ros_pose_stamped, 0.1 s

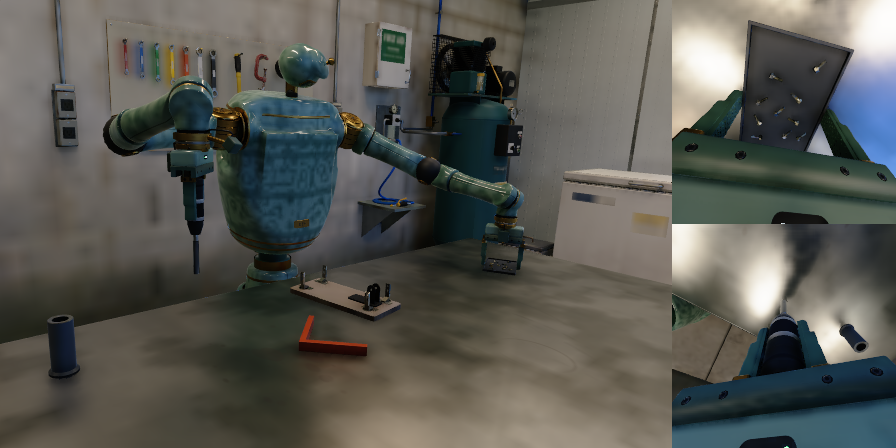R 467 -510 256, 0 0 -100, 71 -70 0, 33. L 577 475 13, 0 0 -100, 89 45 0, 96. Base. Camera 1353 -945 447, -72 66 -21, 67 75 4
right_pose: {position: {x: 0.4665, y: -0.5104, z: 0.2558}, orientation: {x: -0.923, y: -0.384, z: -0.002, w: 0.002}}
right_gripper: {position: 0.0328}
left_pose: {position: {x: 0.5765, y: 0.4747, z: 0.0134}, orientation: {x: -0.525, y: -0.851, z: -0.001, w: 0.001}}
left_gripper: {position: 0.0959}
base: {forward: 0.0000, left: 0.0000, turn_left: 0.000}

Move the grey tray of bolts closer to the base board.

right_pose: {position: {x: 0.4663, y: -0.5101, z: 0.2570}, orientation: {x: -0.923, y: -0.384, z: -0.003, w: 0.001}}
right_gripper: {position: 0.0000}
left_pose: {position: {x: 0.5765, y: 0.4754, z: 0.0139}, orientation: {x: -0.525, y: -0.851, z: -0.001, w: 0.000}}
left_gripper: {position: 0.0855}
base: {forward: 0.0000, left: 0.0002, turn_left: 0.000}
